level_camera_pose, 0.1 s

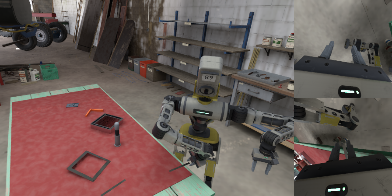R 308 881 978, -27 84 47, 41 54 -73, 22. L 636 762 798, 0 100 0, -95 0 31, 56. Base. Camera 894, 1 40 91, 100 -3 0
R577720495473584547541554427022 L659691449500600500405500531056 B500500500

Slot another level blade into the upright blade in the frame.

R577722496
